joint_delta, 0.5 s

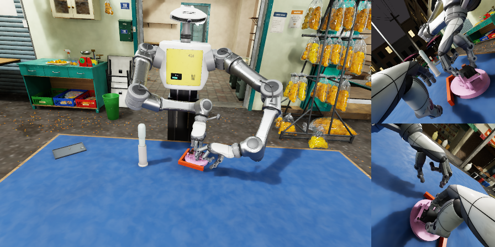R joints 68 12 -95 109 32 -102 131, 494 111 51, 0 2 -100, 96 -27 -1, 29, tips 15 27 134, 26 72 135, 7 72 136, -11 46 62. L joints 61 48 -98 66 -4 60 56, 610 132 67, -9 -49 -87, 15 85 -50, 60, tips 12 -13 134, 26 -89 136, 7 -88 136, -11 -43 71. Torso joints 725. Base. Camera 1391 39 628, -90 -1 -43, -3 100 5

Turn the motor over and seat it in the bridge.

R500500500500500500500486t503508499i499497499m500495498r500500500 L500500500500500500500501t500500500i500500500m500500500r500500500
